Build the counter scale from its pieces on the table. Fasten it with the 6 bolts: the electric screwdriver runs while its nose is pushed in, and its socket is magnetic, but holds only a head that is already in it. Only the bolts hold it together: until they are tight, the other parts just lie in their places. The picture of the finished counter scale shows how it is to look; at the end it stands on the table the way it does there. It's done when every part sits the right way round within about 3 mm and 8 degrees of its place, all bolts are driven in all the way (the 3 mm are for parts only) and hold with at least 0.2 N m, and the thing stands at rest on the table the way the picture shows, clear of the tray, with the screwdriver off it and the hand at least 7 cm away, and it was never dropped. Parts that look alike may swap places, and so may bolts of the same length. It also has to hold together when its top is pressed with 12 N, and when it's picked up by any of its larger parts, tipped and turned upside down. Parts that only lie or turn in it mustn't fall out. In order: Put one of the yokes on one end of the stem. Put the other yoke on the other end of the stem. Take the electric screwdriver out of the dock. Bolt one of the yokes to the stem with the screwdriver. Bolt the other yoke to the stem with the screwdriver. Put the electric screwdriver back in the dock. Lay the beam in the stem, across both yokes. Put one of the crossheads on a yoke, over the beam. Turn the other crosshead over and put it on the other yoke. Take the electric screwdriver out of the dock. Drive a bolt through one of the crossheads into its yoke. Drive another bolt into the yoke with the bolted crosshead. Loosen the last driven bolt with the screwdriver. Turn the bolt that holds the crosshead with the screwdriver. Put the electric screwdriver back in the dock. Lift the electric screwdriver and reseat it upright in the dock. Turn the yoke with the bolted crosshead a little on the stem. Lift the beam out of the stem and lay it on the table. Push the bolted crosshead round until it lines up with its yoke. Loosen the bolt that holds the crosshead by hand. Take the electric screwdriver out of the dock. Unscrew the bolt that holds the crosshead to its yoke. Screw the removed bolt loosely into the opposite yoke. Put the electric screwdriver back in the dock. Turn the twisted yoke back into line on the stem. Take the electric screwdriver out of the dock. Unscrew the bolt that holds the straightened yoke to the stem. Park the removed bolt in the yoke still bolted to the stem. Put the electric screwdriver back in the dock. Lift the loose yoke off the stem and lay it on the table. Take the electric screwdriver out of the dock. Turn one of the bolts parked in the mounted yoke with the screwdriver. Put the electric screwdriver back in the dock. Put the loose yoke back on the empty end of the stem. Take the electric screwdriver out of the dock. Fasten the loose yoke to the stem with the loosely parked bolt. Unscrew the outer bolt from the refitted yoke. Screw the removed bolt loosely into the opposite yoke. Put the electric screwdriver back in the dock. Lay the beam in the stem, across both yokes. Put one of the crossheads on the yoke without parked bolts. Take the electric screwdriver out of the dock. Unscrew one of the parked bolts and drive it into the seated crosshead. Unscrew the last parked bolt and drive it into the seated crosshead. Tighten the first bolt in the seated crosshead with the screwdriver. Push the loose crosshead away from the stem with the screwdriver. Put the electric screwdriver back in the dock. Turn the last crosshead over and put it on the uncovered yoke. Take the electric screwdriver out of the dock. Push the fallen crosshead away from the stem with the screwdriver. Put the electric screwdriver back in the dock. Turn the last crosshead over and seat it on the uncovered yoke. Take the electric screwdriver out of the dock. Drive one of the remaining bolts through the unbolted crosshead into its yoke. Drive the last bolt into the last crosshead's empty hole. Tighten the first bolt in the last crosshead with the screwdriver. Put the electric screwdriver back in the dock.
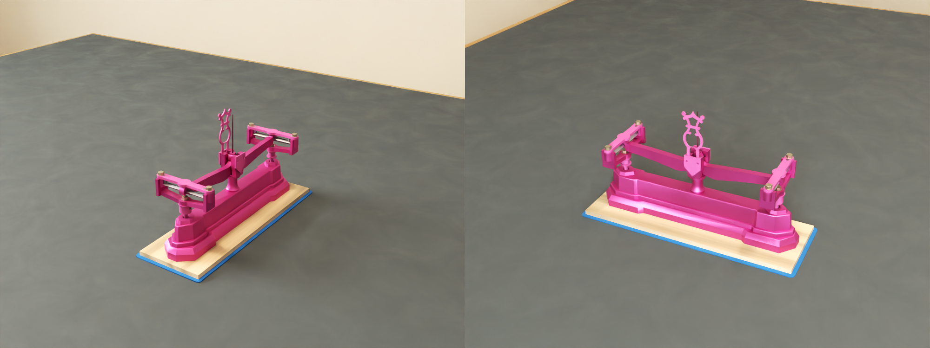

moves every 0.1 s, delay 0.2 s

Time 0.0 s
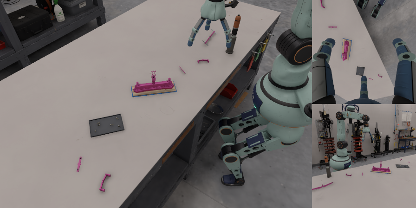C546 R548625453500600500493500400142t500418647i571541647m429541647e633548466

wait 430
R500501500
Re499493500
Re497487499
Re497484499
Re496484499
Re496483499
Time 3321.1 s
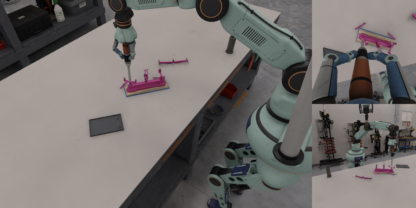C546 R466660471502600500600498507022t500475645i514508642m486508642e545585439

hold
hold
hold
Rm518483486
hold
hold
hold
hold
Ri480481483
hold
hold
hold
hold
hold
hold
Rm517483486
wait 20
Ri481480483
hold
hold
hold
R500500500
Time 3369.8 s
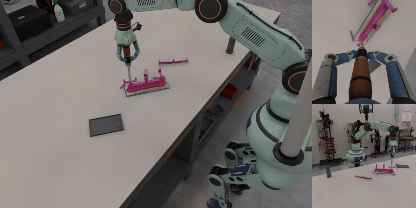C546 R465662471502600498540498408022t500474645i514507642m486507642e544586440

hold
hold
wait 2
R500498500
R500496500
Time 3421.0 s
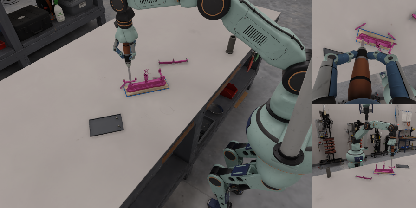C546 R466660471501600501600499507022t500475644i514507642m486507642e546583439

Rt501529484
Rt501529484
Rt501529484
Rt501529484
Rt501529484
Rt501529484
Rt501529484
Rt501529484
Rt501529484
Rt501529484
Rt501529484
Rt501529484
Rt501529484
Rt501529484
Rt501529484
Rt501529484
Rt501529484
Rt501529484
Rt501529484
Rt501529484
Rt501529484
Rt501529484
Rt501529484
Rt501529484
Rt501529484
Rt501529484
Rt501529484
Rt501529484
Rt501529484
Rt501529484
Rt501529484
Rt501529484
Rt501529484
Rt501529484
Rt501529484
Rt501529484
Rt501529484
Rt501529484
Rt501529484i479482482
R500500501t501529484
R500502501
R500503501
R500503501
R499502501
R499502500
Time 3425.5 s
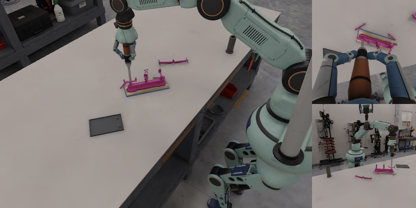C546 R466661472501600501600499507022t500475644i514507642m486507642e546584439

R500499500i479481482
hold
hold
hold
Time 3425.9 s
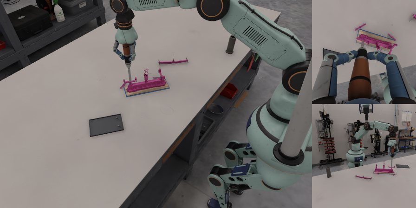C546 R466661472501600501600499507022t500475644i514507642m486507642e545584439

hold
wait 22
R500498499
hold
R500498500
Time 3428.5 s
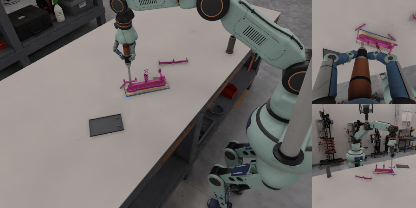C546 R466661472501600501600499507022t500475644i514507642m486507642e545584439

R500498500
R500499500
R500501500
R500502500
R500501499
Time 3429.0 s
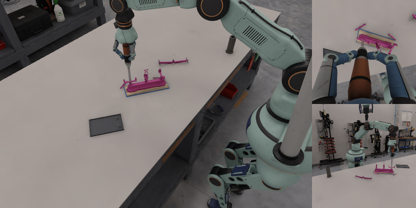C546 R466661472501600501600499507022t500475644i514507642m486507642e545584439

R500499500
R500499500t501529484
hold
Rt501529484
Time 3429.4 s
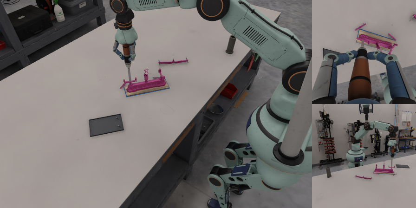C546 R466661472501600501600499507022t500475644i514507642m486507642e545584439

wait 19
Ri480481482
hold
hold
R500498500
R500497500
R500497500
hold
